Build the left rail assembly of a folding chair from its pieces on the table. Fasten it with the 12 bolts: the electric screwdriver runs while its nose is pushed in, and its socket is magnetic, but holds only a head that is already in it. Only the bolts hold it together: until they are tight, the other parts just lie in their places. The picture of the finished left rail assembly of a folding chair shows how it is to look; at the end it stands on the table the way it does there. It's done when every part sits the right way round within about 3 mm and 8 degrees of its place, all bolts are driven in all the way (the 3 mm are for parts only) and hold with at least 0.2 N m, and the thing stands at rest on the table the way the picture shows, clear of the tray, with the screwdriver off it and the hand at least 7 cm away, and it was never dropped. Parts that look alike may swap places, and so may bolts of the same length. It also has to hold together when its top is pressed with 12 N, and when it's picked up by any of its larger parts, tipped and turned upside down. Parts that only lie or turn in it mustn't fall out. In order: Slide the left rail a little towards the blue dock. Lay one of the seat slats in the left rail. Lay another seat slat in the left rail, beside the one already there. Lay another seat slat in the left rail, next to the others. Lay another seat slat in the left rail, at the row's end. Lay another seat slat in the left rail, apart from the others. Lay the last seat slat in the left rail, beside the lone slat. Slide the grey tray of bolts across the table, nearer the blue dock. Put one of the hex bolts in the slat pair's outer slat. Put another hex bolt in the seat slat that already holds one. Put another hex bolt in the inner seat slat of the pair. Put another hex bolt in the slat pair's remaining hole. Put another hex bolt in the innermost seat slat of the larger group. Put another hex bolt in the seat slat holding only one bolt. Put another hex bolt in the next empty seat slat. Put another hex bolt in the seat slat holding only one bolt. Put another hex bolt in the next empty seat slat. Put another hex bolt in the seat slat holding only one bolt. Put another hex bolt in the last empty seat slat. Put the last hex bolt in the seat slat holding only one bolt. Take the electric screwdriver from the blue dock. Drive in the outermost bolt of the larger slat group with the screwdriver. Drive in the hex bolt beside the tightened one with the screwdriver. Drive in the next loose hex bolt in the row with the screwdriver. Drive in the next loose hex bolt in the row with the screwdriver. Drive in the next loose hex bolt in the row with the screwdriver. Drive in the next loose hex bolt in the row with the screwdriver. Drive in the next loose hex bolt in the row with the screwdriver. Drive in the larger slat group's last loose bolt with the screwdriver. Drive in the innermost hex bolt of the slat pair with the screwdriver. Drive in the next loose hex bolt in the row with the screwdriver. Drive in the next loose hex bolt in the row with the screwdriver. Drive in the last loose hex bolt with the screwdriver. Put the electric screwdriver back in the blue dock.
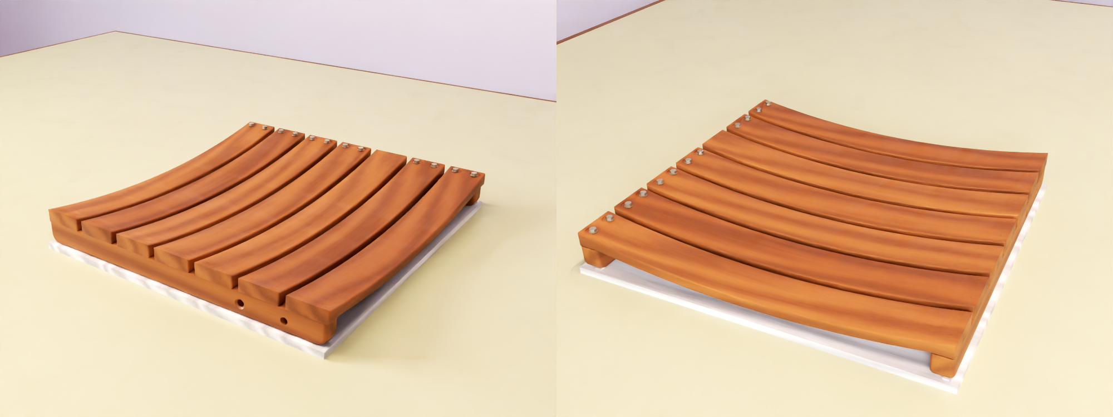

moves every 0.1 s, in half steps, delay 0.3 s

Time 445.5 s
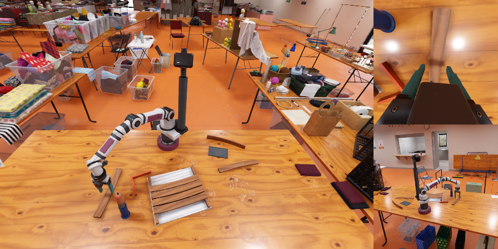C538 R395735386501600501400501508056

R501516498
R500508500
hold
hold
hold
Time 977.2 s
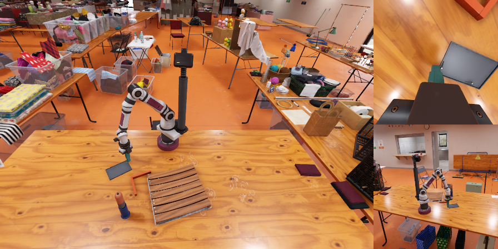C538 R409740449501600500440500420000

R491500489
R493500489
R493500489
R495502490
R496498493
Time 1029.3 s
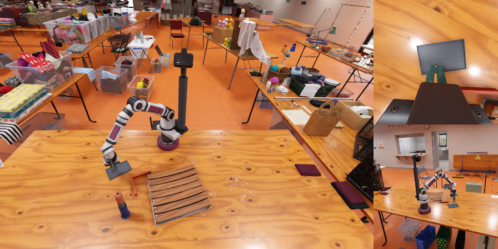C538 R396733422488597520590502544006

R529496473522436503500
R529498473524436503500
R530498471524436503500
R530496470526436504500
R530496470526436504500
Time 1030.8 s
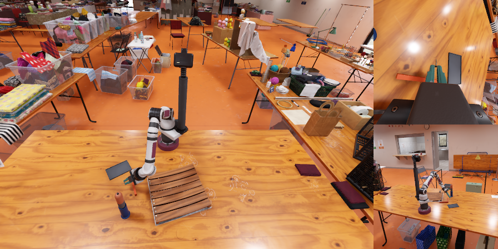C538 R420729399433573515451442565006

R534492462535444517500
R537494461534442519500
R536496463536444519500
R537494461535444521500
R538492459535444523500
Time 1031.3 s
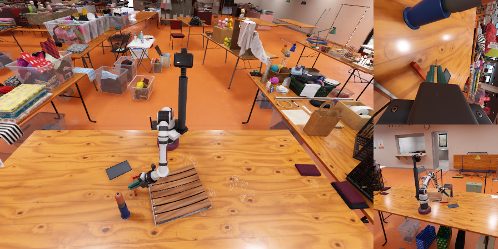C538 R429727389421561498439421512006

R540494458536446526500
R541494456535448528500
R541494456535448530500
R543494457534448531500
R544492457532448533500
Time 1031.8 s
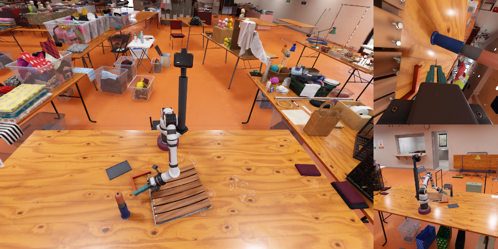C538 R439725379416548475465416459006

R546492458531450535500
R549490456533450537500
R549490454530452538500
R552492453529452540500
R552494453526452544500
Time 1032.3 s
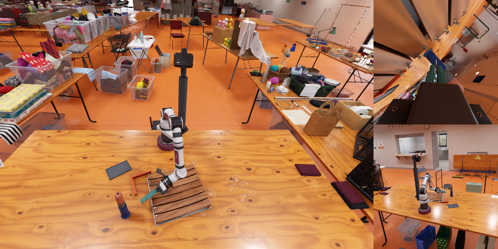C538 R450723367421535450515431429006

R554494452524454545500
R554496454522456544500
R548500458519462541500
R538510466515468534500
R524514476508478523500
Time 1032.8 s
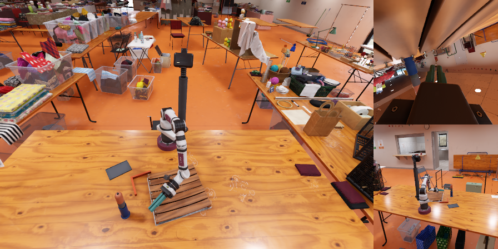C538 R464721355436523427566467432006

R512518487504486514500
R506516495
R502512499501498502500
R500506500
hold
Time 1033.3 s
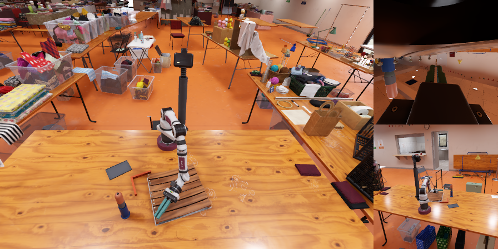C538 R472724348448517416584491446006

hold
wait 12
R500500500502500501500
R498500499504500501500
hold
hold
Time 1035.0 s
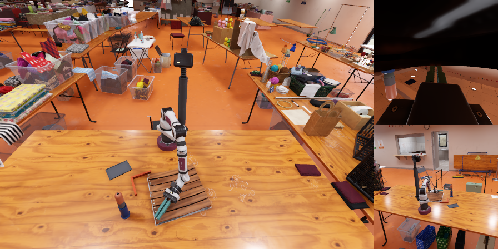C538 R472725348448517416584491446006

R499504502
R499506502
R500508500
R500506500
R500504500
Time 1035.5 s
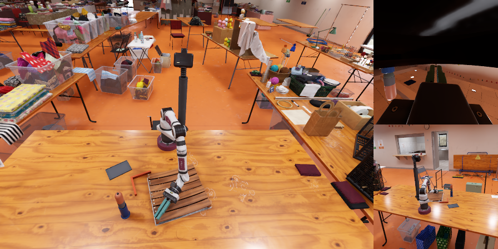C538 R472726349448518416584493446006

R500504500
hold
hold
hold
hold
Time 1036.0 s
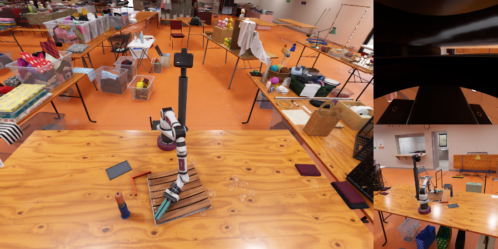C538 R472727349448518416584493446006

hold
hold
hold
hold
hold
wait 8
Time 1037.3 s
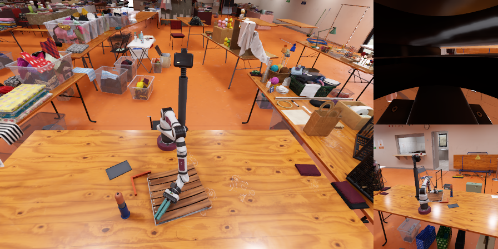C538 R472727349448518416584493446006

hold
hold
hold
hold
hold
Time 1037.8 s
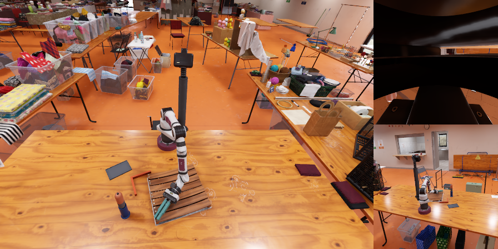C538 R472727349448518416584493446006

hold
hold
hold
hold
hold
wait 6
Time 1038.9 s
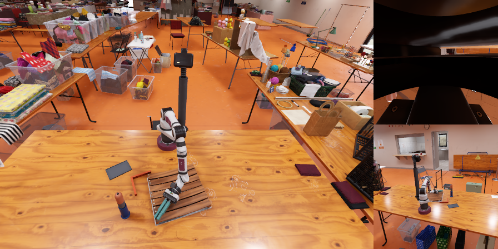C538 R472727349448518416584493446006

hold
hold
hold
hold
hold
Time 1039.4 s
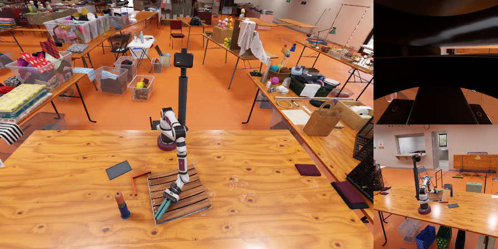C538 R472727349448518416584493446006

hold
hold
hold
hold
hold
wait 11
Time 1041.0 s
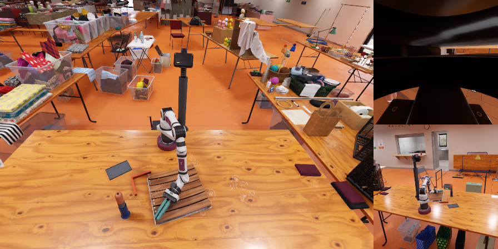C538 R472727349448518416584493446006

hold
hold
hold
hold
hold
hold
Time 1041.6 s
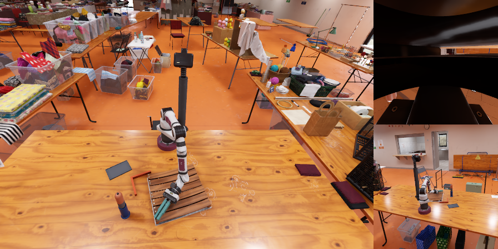C538 R472727349448518416584493446006

hold
hold
hold
hold
hold
hold
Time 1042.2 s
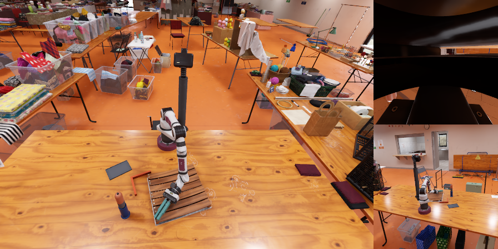C538 R472727349448518416584493446006

hold
hold
hold
hold
hold
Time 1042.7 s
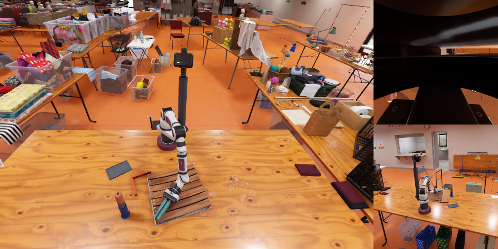C538 R472727349448518416584493446006

hold
hold
hold
hold
hold
hold
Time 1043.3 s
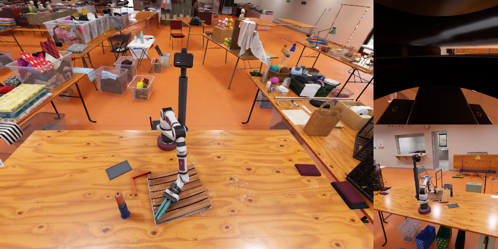C538 R472727349448518416584493446006

hold
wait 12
R500502500
R500506500500500500514
R500506500500500500510
hold
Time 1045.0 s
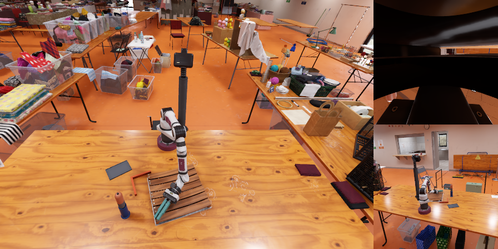C538 R472727349448518416584493446006

hold
hold
hold
hold
R502500501
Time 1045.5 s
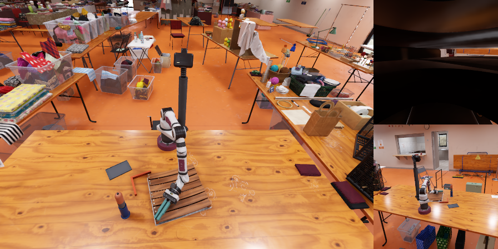C538 R472728349448518416584493446006

R503498503
R504492507
R505484512500500500484
R504480516497504495500
R499476516495512488500
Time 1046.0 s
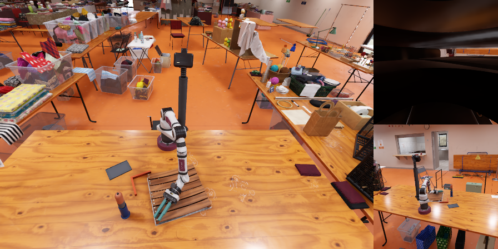C538 R472728349448518416584493446016

R494476519489520480500
R489482522486530471500
R483488522482538463500
R479496521478542456500
R479500521477544453500
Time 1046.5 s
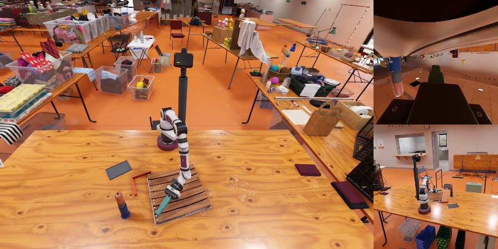C538 R472723353444519420579484441000

R480502523476546455500
R482502524474548454500
R483504522474548454500
R483504520474548456500
R485502521473546458500
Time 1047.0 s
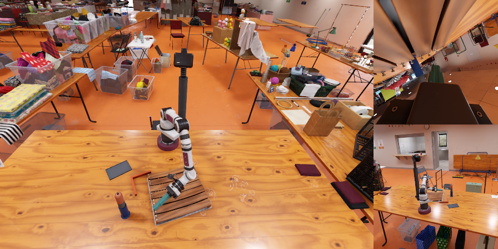C538 R467722359427531439540447425000

R485502521473548458500
R485502521475548459500
R487504521475550459500
R488504519475552459500
R488504519475552459500
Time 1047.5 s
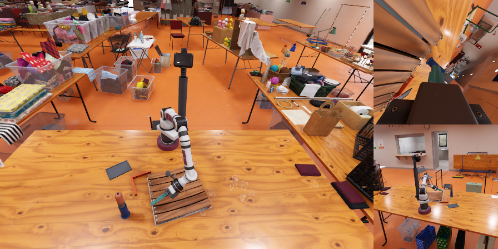C538 R463722365421549463482424437000

R490504520476552461500
R490504518478552464500
R490504518478554464500
R490504518478556464500
R493504517480556464500
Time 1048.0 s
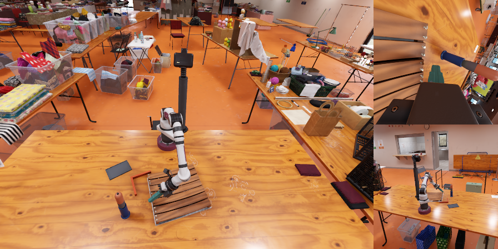C538 R460724370433573485430432481000

R495502517481556465500
R495502517483558466500
R493502515483558468500
R493502515485560468500
R493500515487560469500
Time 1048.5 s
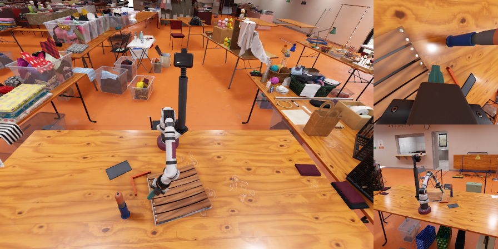C538 R458725374453588497415455528000

R494500513488560469500
R496502513490558472500
R496504513492556472500
R495508511492548477500
R496512507495536484500
